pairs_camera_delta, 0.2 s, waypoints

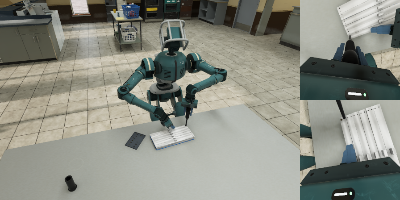R 179 209 1367, 56 57 59, 28 55 -79, 0. L 285 101 1333, 0 82 57, -97 -14 20, 35. Base. Camera 999, 0 -82 -57

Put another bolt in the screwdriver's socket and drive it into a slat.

R: position x=-1 y=+5 z=+5 rotation rx=+0.1 ry=+0.0 rz=+0.0 | L: position x=+1 y=+5 z=+4 rotation rx=+0.3 ry=+0.1 rz=-0.1 grip=-35 | base forward=+0 left=+0 turn_left=+0.0
